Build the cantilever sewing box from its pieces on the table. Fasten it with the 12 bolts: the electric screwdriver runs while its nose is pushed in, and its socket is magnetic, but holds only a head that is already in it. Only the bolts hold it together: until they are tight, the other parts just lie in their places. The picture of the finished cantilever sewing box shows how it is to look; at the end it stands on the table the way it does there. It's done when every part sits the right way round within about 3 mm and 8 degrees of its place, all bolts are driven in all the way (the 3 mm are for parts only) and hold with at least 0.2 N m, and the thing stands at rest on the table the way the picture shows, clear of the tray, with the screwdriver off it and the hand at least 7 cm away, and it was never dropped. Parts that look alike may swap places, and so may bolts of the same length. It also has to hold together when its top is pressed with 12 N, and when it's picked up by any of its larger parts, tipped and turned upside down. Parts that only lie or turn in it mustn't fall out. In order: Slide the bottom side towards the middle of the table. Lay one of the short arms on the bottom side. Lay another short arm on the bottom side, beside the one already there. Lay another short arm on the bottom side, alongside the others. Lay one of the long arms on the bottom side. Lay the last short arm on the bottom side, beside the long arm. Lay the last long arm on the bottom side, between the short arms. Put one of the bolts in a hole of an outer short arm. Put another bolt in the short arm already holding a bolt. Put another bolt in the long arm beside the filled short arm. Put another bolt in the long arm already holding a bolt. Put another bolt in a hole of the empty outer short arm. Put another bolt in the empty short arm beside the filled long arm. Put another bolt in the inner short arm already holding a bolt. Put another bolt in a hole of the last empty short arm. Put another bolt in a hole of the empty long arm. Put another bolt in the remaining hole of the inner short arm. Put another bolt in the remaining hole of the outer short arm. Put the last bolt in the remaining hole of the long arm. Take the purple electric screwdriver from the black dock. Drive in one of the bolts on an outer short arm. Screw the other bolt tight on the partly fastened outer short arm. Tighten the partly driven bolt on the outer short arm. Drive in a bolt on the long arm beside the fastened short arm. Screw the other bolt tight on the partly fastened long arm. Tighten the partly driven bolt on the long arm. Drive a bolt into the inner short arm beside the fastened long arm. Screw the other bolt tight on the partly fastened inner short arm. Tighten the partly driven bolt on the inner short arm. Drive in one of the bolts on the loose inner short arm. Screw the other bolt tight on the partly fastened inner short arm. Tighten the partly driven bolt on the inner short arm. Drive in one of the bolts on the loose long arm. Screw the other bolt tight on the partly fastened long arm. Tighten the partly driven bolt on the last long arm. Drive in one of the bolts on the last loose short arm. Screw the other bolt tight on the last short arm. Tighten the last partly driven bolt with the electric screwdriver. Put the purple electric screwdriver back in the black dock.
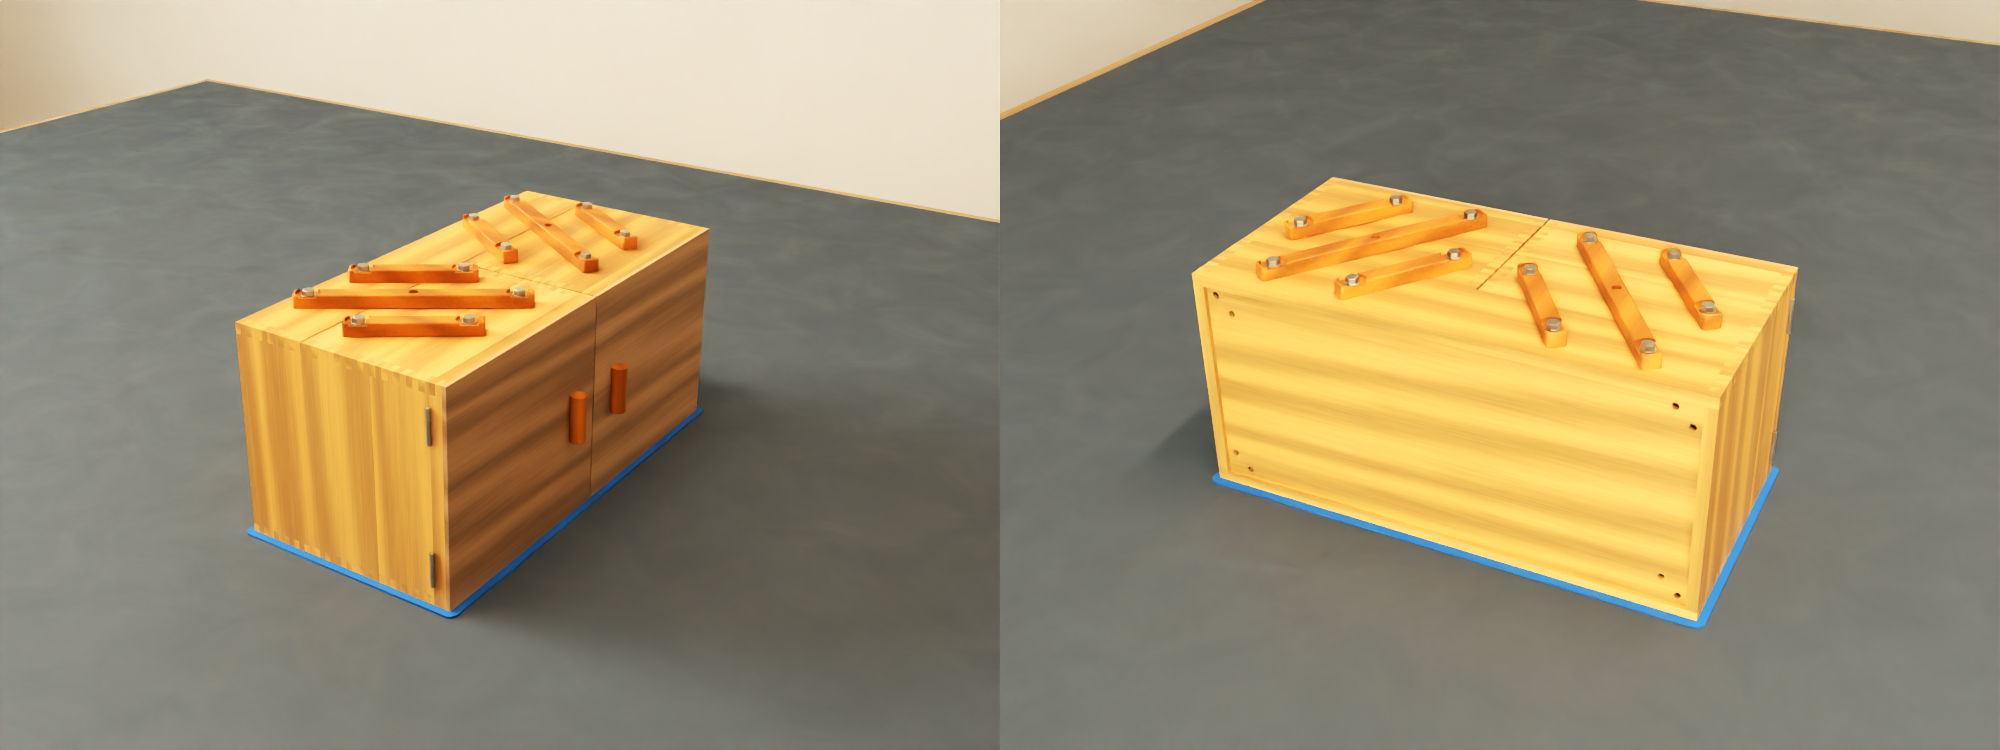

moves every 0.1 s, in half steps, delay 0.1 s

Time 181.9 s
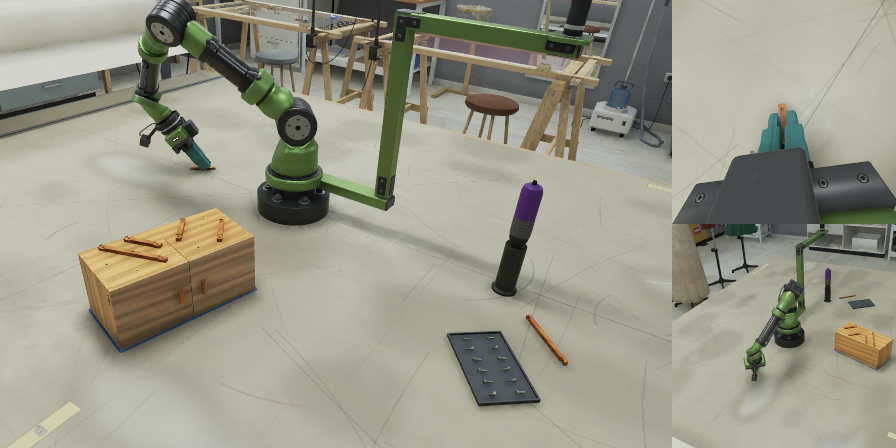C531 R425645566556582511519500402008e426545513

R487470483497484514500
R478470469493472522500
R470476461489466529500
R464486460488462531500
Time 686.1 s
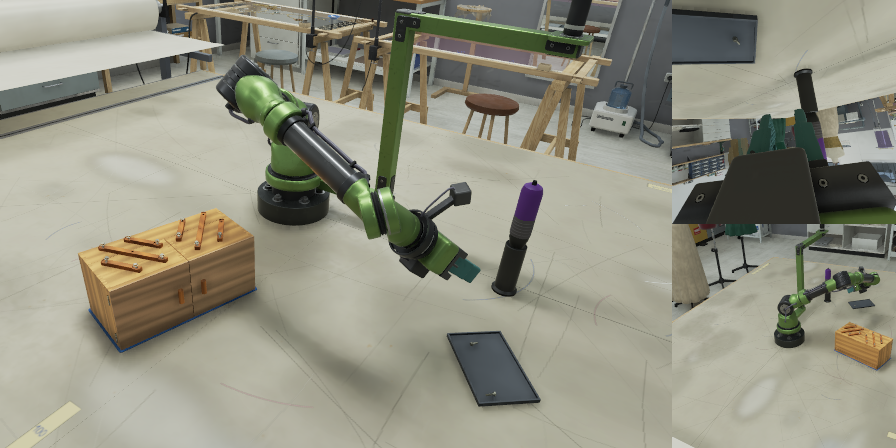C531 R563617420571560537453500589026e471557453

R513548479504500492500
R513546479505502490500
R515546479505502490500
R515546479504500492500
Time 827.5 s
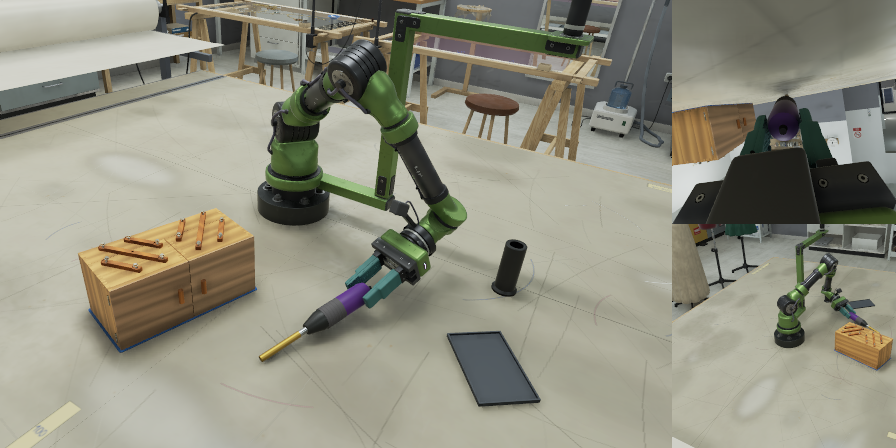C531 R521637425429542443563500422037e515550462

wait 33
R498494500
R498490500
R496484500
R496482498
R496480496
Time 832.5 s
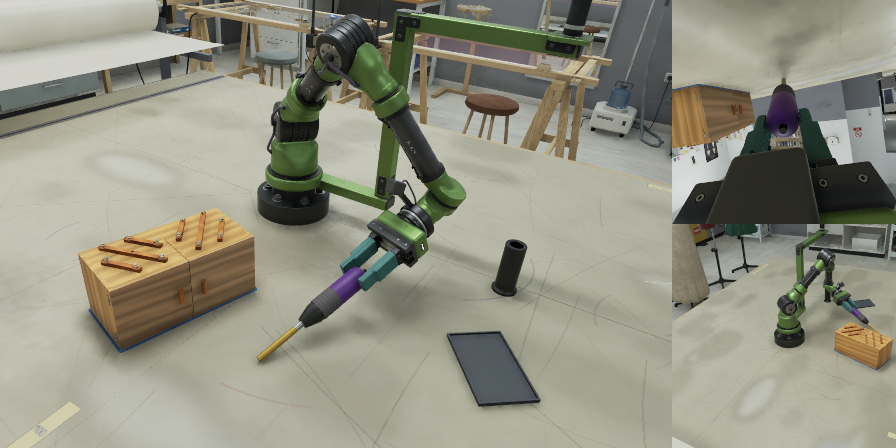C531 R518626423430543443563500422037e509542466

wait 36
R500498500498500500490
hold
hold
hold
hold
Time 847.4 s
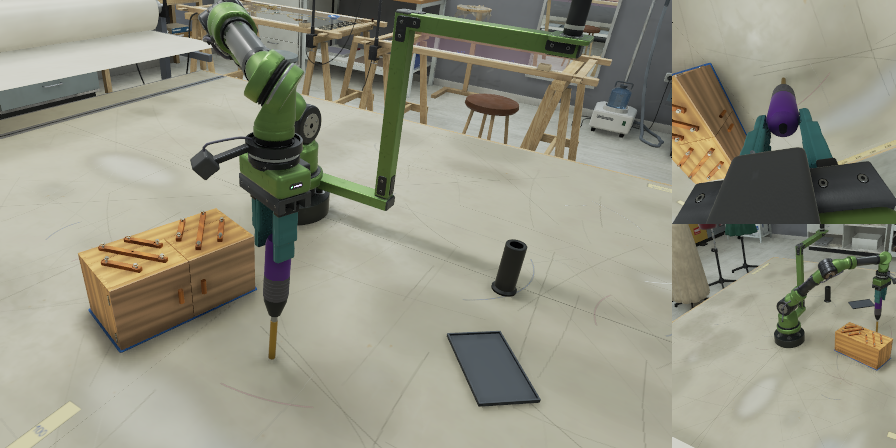C531 R488598399500600500563499422037e461538472

R496514496
R496518496
R496516498
R496518498
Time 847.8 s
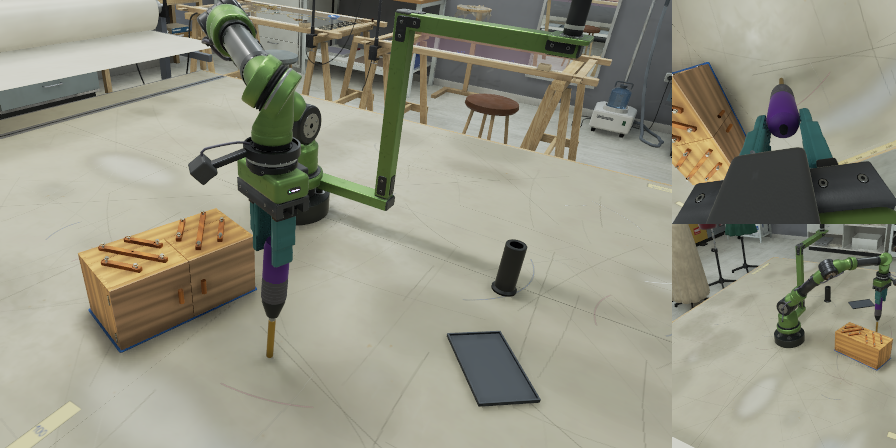C531 R488600398500600500563499422037e461538471

R496516498500500500509
hold
R498510500
R498508500
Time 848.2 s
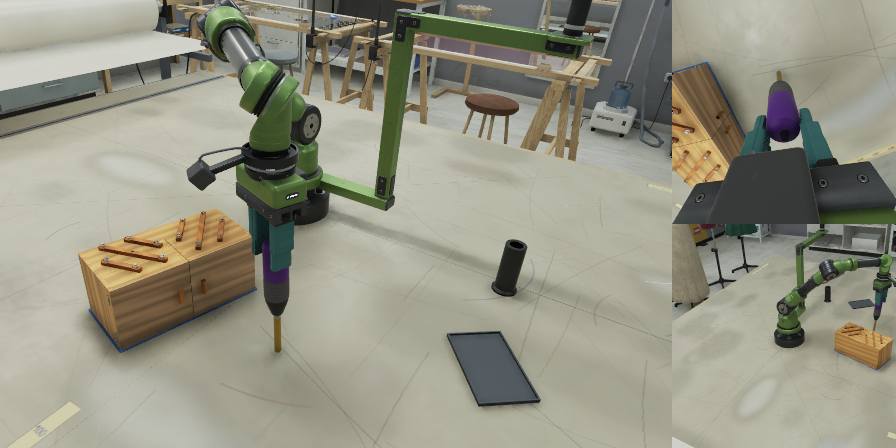C531 R487601398501600500563499422037e460539471

hold
hold
hold
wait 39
R500504502500500502490
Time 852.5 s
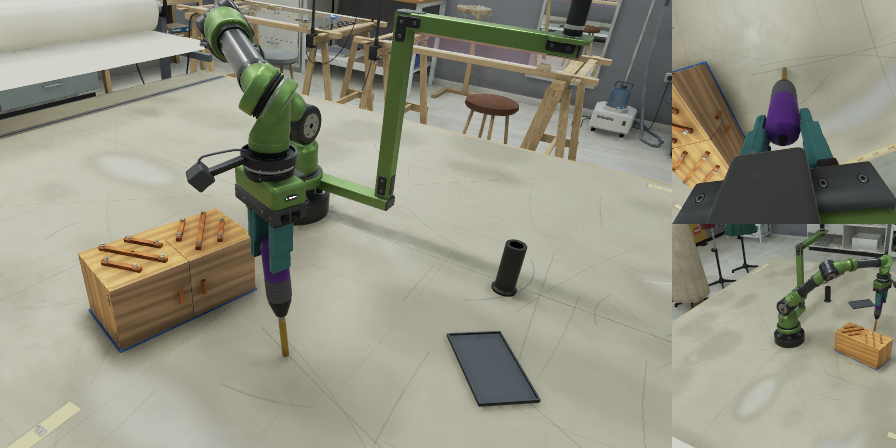C531 R487601398501600500563499422038e460539471

hold
hold
hold
hold
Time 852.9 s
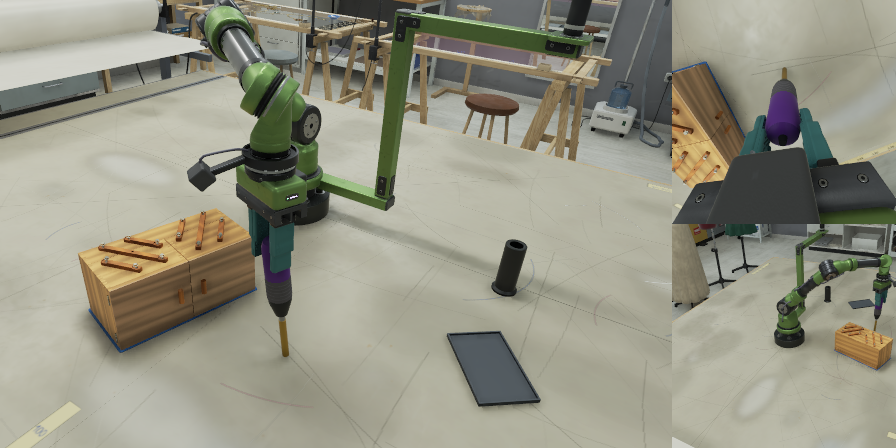C531 R487601398501600499563499422037e460539471

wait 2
R498500500
R500498500
R500494502
R500490502
R498488500
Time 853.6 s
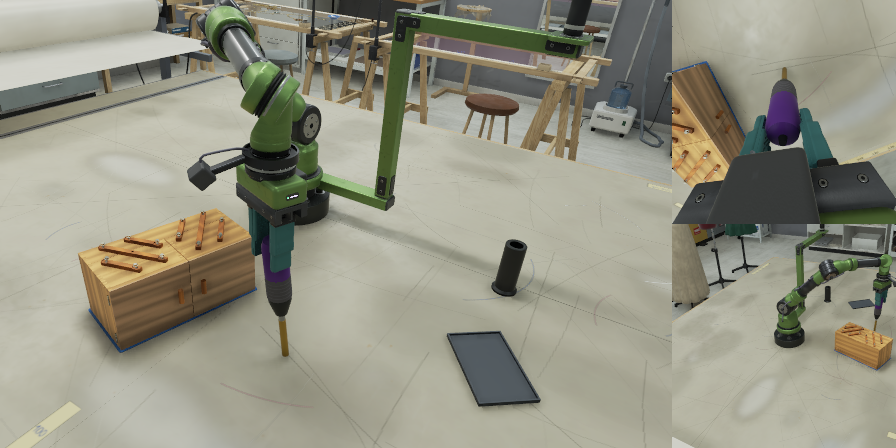C531 R487601398500600500563500422037e461539471

R498488500
R500492500
hold
hold
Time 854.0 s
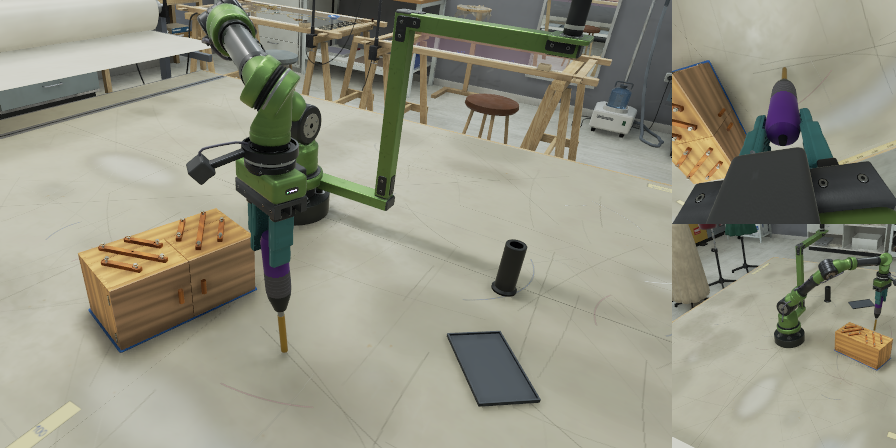C531 R487599398500600500563500422037e461538471

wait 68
R502494500
R510480499
R522466499
R548456500500500498500
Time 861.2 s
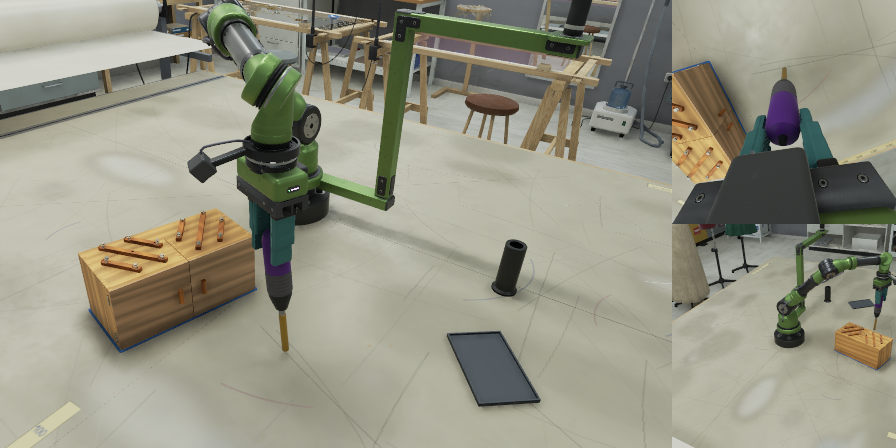C531 R488598398500600500563500422037e462538471

R572452500
R588458500
R594466499
R598474499
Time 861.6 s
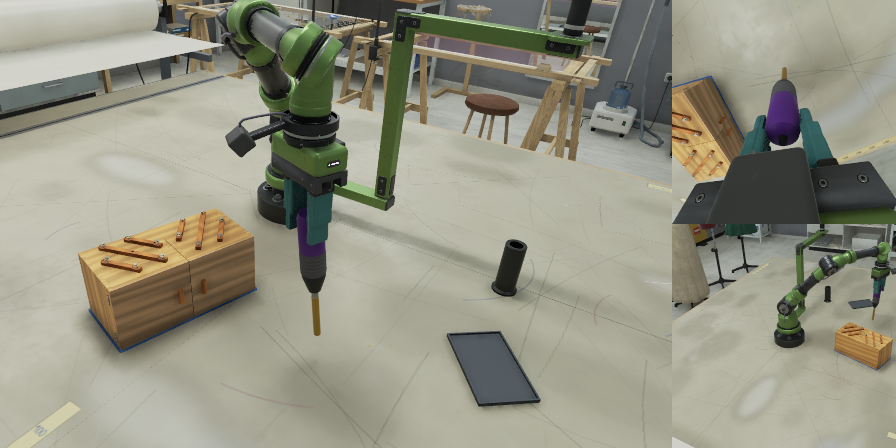C531 R501589398501600500563499422037e470537469

R600478501502502498500
R598484503
R600490505
R600498507
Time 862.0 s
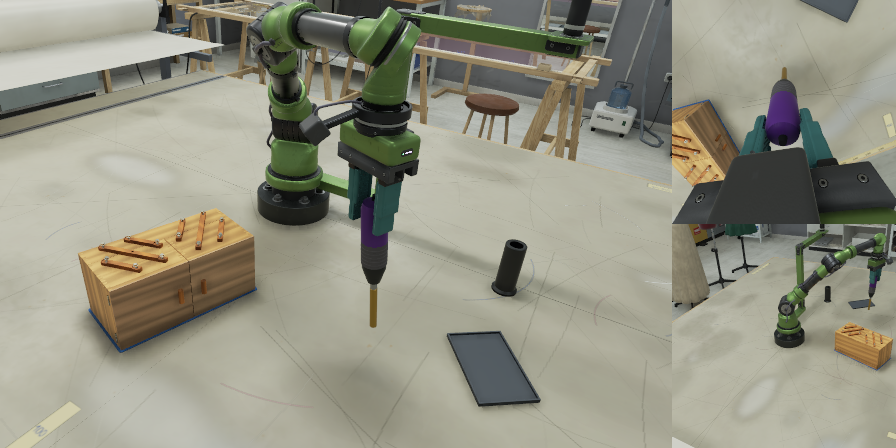C531 R522584398501600501562500422037e484539464

R603502511500502498500e563528481
R599512519
R595520527502502498500
R594526531
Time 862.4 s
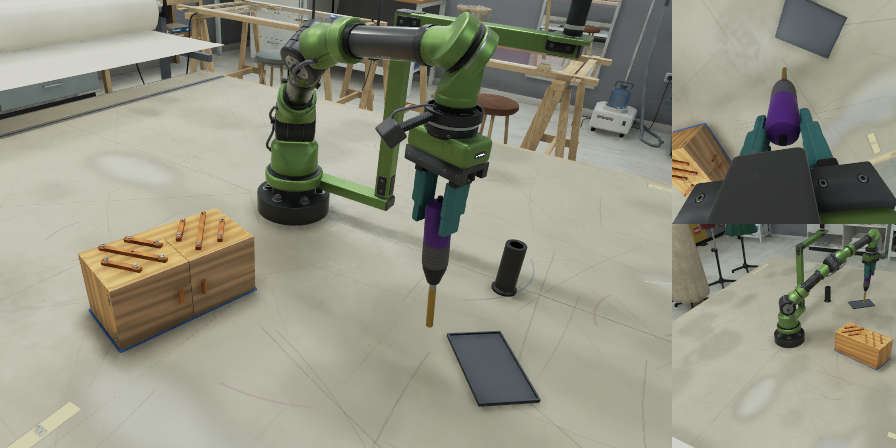C531 R544585401502600501561500421037e497544460

R592528533502502498500
R590530535
R582528534
R563524527500500498500
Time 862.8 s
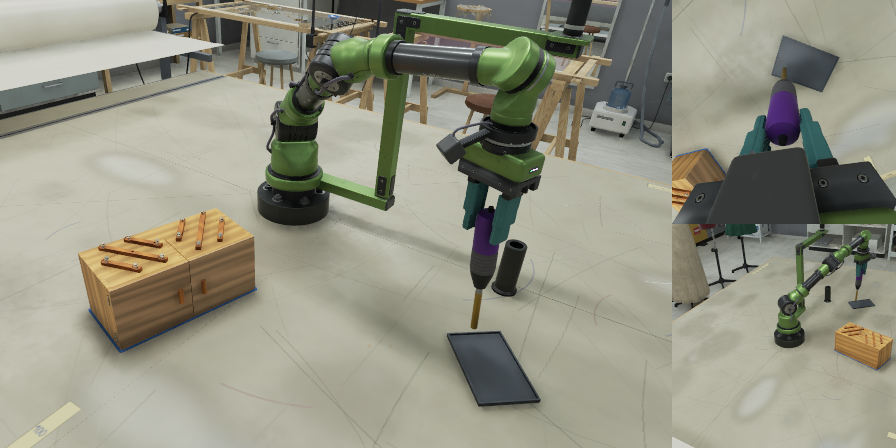C531 R564592408502600502560500420037e508549460

R539518520
R519508511
hold
hold
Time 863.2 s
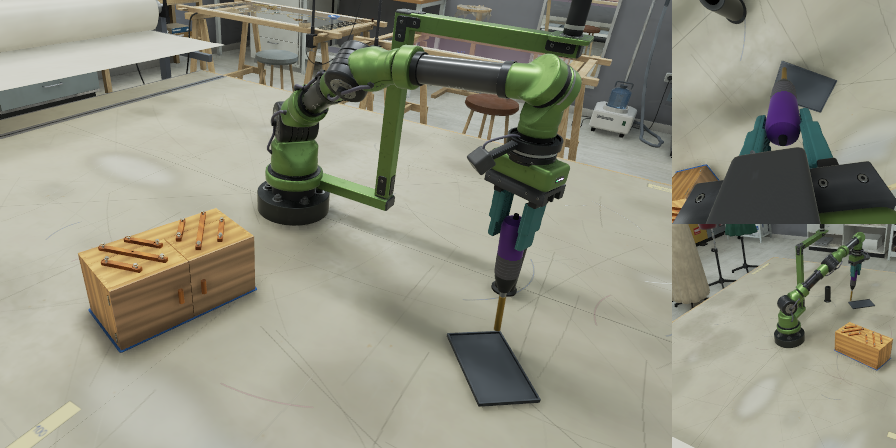C531 R574596412503600502560500420037e513551461

hold
R500498500
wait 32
R498500500
R498504498
R498506498
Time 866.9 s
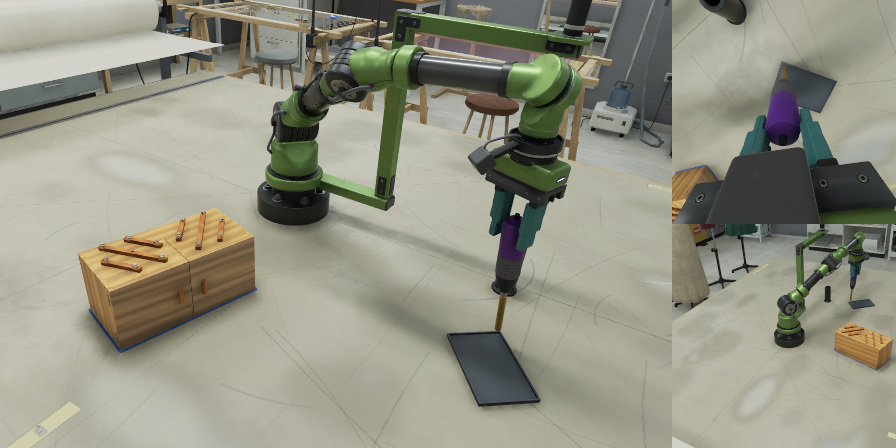C531 R573596412503600502560500420037e513551461

R500508500
R500506502
R500506502
R500504502
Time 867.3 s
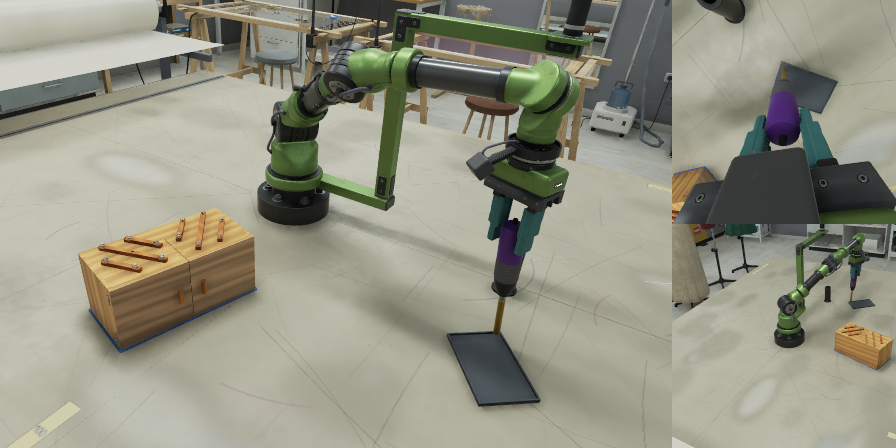C531 R573598412503600502560500420037e512551460

R502502502
R502500502
R502500504
hold
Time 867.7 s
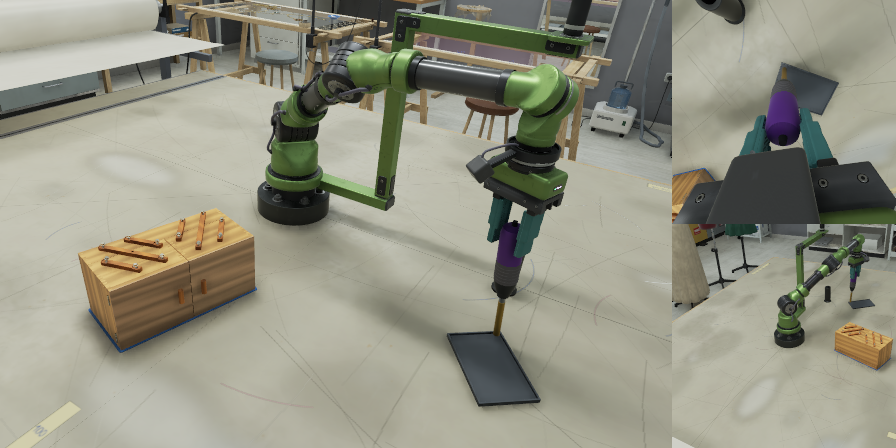C531 R574599412503600502560500420037e512551460

R502498502
hold
hold
R500500500
hold
